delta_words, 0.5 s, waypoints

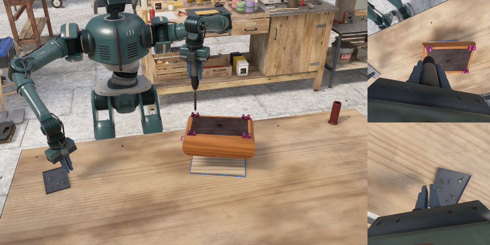R -495 934 1170, 12 99 4, -65 11 -75, 7. L 30 615 1350, 0 100 0, 93 0 -37, 32. Base. Camera 994, -1 53 85, 100 3 0

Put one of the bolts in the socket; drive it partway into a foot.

R left 32 down 13 near 17 tipnear 2 cw 5 tipleft 7 open 1 L up 1 tipaway 0 close 32 B500500500
